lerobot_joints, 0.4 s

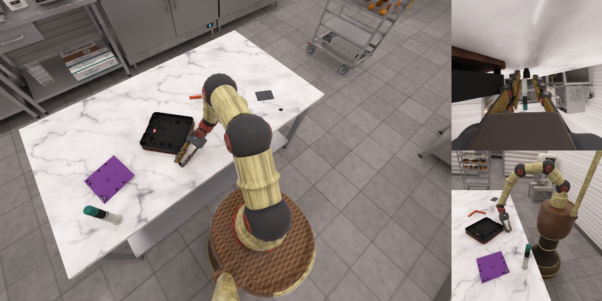R joints 19 50 43 67 53 76 18, 531 57 32, -19 88 -43, -98 -21 0, 29. Torso joints 263. Base. Camera 31 148 977, 38 -30 -88, -62 -78 0
{"j1.pos": 18.8, "j2.pos": 49.8, "j3.pos": 42.7, "j4.pos": 66.5, "j5.pos": 53.0, "j6.pos": 76.1, "j7.pos": 18.2, "grip.pos": 22, "t1.pos": 263.0, "forward.pos": 0.0, "left.pos": 0.0, "turn_left.pos": 0.0}

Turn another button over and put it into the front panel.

{"j1.pos": 14.5, "j2.pos": 38.3, "j3.pos": 45.4, "j4.pos": 74.9, "j5.pos": 50.0, "j6.pos": 59.1, "j7.pos": 22.0, "grip.pos": 22, "t1.pos": 263.0, "forward.pos": -0.1, "left.pos": -0.1, "turn_left.pos": 0.0}
